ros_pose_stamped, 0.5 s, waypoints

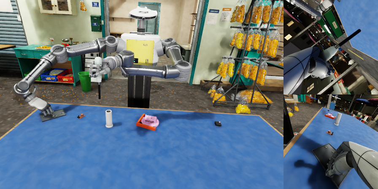R 480 -607 6, -30 7 -95, 35 94 -4, 0, tips 19 44 122, 20 56 123, 7 49 68, -12 47 60. L 726 -182 396, 99 -9 -5, 9 99 13, 0, tips 19 -51 133, 17 -64 134, 7 -41 79, -10 -37 73. Base. Camera 1391 39 628, -90 -1 -43, -3 100 5
right_pose: {position: {x: 0.4803, y: -0.6068, z: 0.0061}, orientation: {x: -0.178, y: -0.972, z: -0.010, w: 0.155}}
right_gripper: {position: 0.0000}
right_thumb: {thumb_x: 0.0186, thumb_y: 0.0441, thumb_z: 0.1220}
right_index: {index_x: 0.0197, index_y: 0.0564, index_z: 0.1228}
right_middle: {middle_x: 0.0071, middle_y: 0.0485, middle_z: 0.0681}
right_ring: {ring_x: -0.0115, ring_y: 0.0470, ring_z: 0.0601}
left_pose: {position: {x: 0.7258, y: -0.1820, z: 0.3963}, orientation: {x: 0.078, y: 0.721, z: 0.014, w: 0.688}}
left_gripper: {position: 0.0000}
left_thumb: {thumb_x: 0.0186, thumb_y: -0.0507, thumb_z: 0.1333}
left_index: {index_x: 0.0171, index_y: -0.0641, index_z: 0.1340}
left_middle: {middle_x: 0.0070, middle_y: -0.0411, middle_z: 0.0787}
left_ring: {ring_x: -0.0096, ring_y: -0.0367, ring_z: 0.0733}
base: {forward: 0.0000, left: 0.0000, turn_left: 0.000}

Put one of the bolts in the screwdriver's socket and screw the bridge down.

right_pose: {position: {x: 0.4784, y: -0.6059, z: 0.0041}, orientation: {x: -0.178, y: -0.972, z: -0.010, w: 0.155}}
right_thumb: {thumb_x: 0.0181, thumb_y: 0.0414, thumb_z: 0.1220}
right_index: {index_x: 0.0197, index_y: 0.0594, index_z: 0.1236}
right_middle: {middle_x: 0.0071, middle_y: 0.0485, middle_z: 0.0727}
right_ring: {ring_x: -0.0115, ring_y: 0.0459, ring_z: 0.0659}
left_pose: {position: {x: 0.7257, y: -0.1819, z: 0.3967}, orientation: {x: 0.078, y: 0.723, z: 0.014, w: 0.686}}
left_gripper: {position: 0.0001}
left_thumb: {thumb_x: 0.0186, thumb_y: -0.0534, thumb_z: 0.1321}
left_index: {index_x: 0.0175, index_y: -0.0623, index_z: 0.1338}
left_middle: {middle_x: 0.0069, middle_y: -0.0428, middle_z: 0.0752}
left_ring: {ring_x: -0.0099, ring_y: -0.0407, ring_z: 0.0665}
